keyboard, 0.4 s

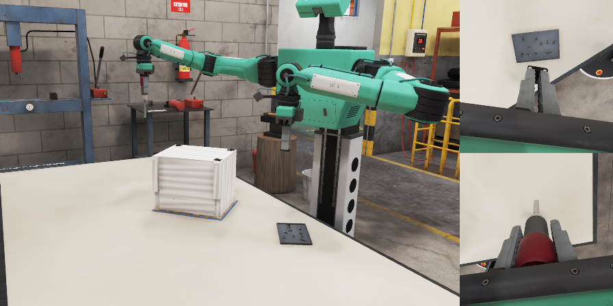R -388 184 1939, 0 100 0, -45 -1 89, 36. L 172 274 1226, -1 100 0, 31 0 95, 5. Base. Camera 559, 0 24 97, 100 -2 0

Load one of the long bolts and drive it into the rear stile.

R> a4 f3 w5 x9 L> a3 r1 w4 x5 B -9 -46 -9.1
